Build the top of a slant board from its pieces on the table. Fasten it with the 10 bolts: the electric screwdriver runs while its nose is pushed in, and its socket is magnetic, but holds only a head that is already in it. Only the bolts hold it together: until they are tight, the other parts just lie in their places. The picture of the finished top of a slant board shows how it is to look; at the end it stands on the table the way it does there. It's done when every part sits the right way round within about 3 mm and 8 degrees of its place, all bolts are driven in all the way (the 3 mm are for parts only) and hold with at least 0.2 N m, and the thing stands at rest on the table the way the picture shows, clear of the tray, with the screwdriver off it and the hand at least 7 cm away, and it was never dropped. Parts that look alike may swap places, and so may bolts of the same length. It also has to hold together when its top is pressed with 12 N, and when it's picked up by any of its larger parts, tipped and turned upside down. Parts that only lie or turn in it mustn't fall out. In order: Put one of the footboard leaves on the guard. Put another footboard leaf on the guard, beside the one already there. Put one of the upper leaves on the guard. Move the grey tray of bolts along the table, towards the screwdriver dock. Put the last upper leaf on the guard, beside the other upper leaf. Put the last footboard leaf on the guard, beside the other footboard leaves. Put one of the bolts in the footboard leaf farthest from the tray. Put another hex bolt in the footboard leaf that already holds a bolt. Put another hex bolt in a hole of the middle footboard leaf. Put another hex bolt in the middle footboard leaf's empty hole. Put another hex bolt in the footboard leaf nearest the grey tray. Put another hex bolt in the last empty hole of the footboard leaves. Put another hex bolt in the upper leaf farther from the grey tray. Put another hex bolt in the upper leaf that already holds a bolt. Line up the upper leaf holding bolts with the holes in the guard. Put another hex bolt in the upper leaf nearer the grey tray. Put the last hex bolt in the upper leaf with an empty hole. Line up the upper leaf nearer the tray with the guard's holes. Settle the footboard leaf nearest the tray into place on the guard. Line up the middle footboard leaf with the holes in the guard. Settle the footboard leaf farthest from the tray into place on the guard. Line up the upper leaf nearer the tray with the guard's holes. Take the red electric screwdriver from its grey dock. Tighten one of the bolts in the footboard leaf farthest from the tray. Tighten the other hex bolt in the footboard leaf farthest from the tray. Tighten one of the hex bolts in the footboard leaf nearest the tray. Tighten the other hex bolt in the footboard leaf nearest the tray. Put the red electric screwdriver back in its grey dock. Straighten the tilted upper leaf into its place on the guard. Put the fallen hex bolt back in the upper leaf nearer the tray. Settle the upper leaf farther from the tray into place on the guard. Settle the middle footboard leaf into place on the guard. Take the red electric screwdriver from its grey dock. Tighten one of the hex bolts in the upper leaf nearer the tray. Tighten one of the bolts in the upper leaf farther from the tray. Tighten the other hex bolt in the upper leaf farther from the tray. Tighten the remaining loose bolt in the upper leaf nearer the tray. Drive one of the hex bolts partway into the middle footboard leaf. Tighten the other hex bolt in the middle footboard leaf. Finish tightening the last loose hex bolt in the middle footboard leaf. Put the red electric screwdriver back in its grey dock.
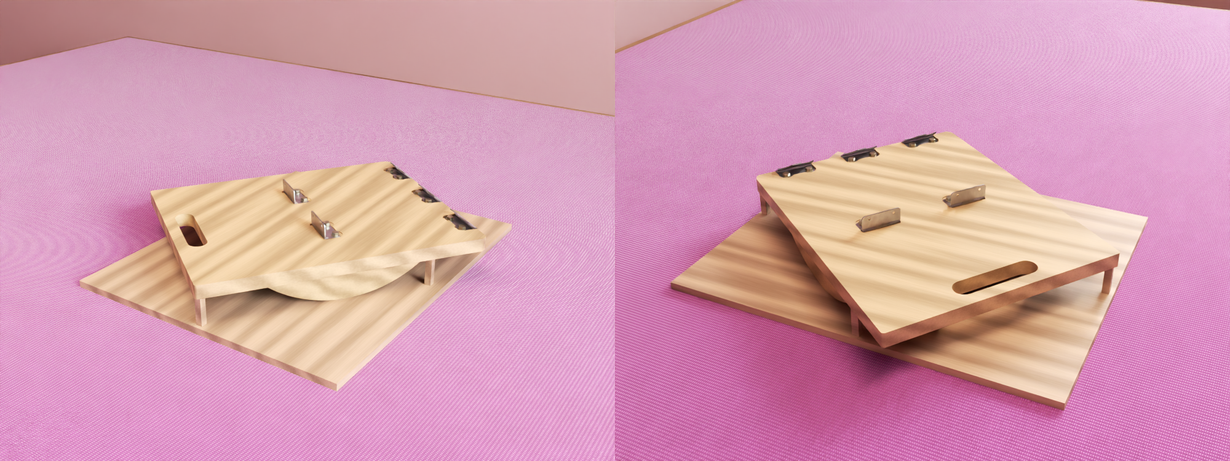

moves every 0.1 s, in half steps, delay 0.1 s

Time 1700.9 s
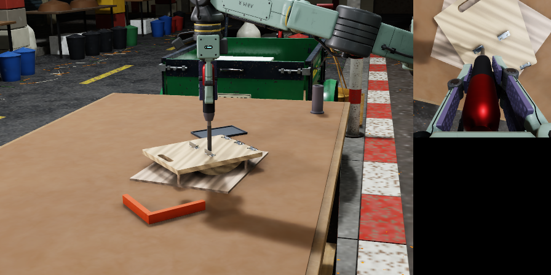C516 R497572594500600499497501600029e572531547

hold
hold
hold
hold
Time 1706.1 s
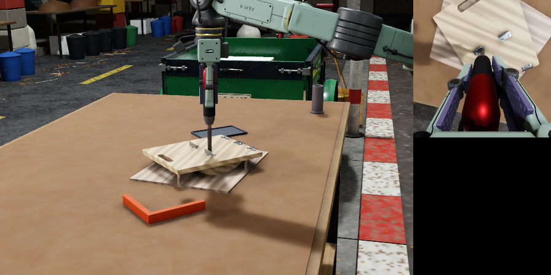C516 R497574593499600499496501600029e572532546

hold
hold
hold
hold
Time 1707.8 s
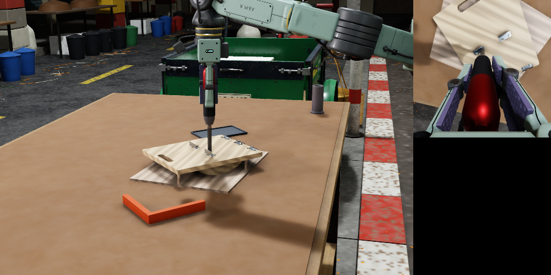C516 R497574593499600499496501600029e572532546

hold
hold
hold
hold
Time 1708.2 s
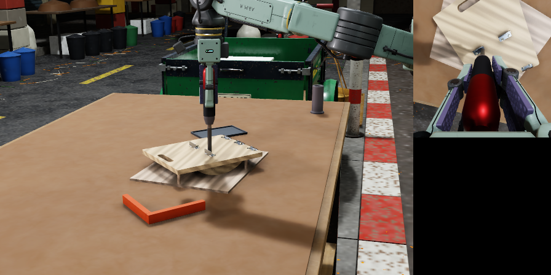C516 R497574593499600499496501600029e572532546

hold
hold
hold
hold
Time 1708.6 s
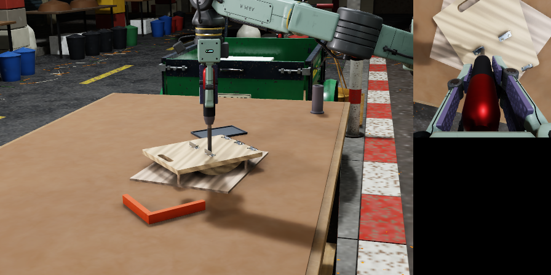C516 R497574593499600499496501600029e572532546

hold
hold
hold
hold
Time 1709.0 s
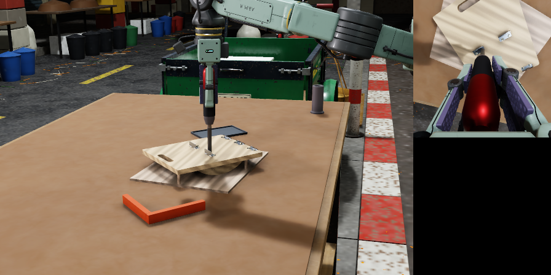C516 R497574593499600499496501600029e572532546

hold
hold
hold
hold
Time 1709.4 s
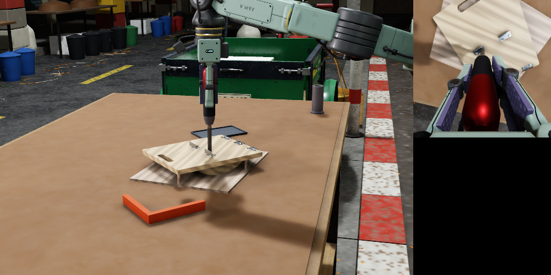C516 R497574593499600499496501600029e572532546

hold
hold
hold
hold
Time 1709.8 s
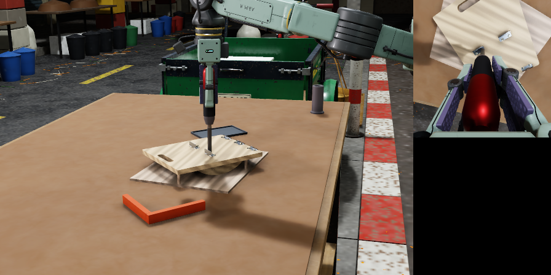C516 R497574593499600499496501600029e572532546

hold
hold
hold
hold
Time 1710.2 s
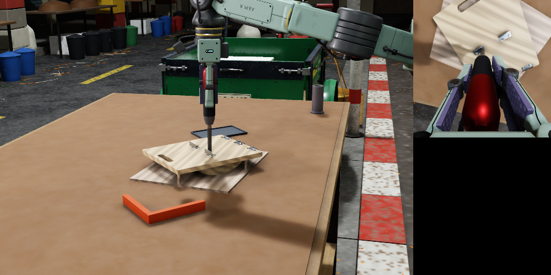C516 R497574593499600499496501600029e572532546

hold
hold
hold
hold
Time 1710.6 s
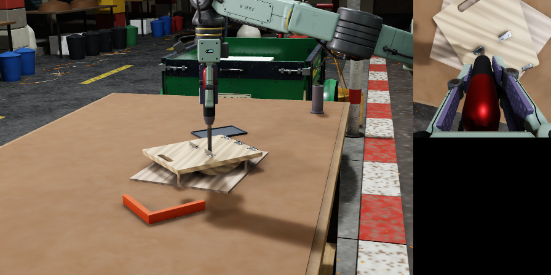C516 R497574593499600499496501600029e572532546

hold
hold
hold
hold
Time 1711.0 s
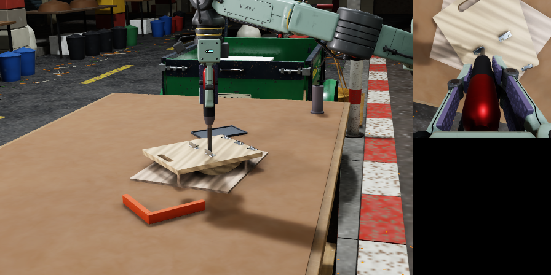C516 R497574593499600499496501600029e572532546

R500510500
R500506500
R500500500
R500496500
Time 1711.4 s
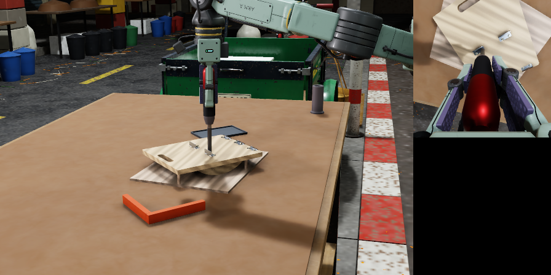C516 R497574593499600499496501600029e572532546

R500494500
R500496500
R500494500
R501492501
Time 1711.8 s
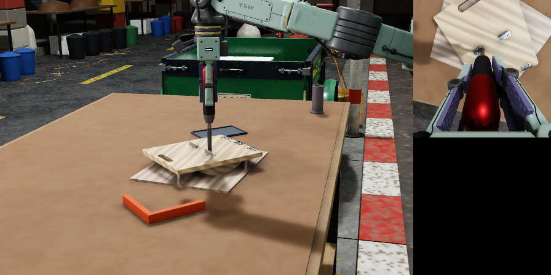C516 R497573593499600499496501600029e572531546

R501488501
R501488501
R500490500
R500490500
